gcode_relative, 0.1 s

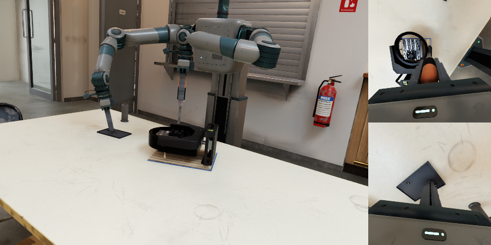R 630 -250 17, -18 14 -97, -60 -80 0, 2. L 550 126 243, 0 -1 -100, -83 -55 0, 35. Base. Camera 1597 917 475, -78 -57 -26, -60 79 8

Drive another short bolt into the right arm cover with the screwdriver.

T1 G91 G1 X0.0 Y0.0 Z0.0 A0.0 B0.0 C0.0 S0.1
T2 G91 G1 X-0.3 Y0.5 Z-1.1 A0.0 B0.0 C0.0 S25.4
